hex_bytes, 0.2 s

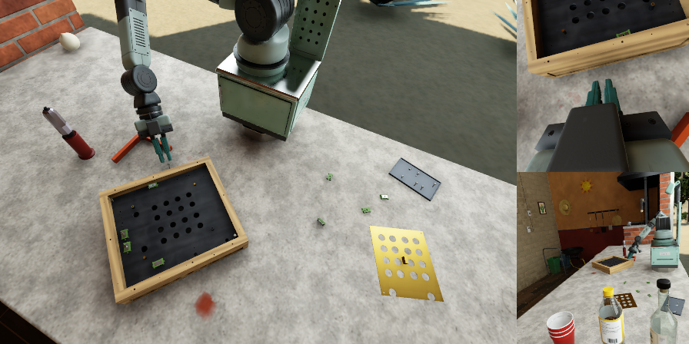R -249 598 431, 25 76 -60, -92 0 -39, 11. Camera 644, 5 84 54, 100 -6 0

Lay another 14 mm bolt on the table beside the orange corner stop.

8117FE80A8096997DCE1D
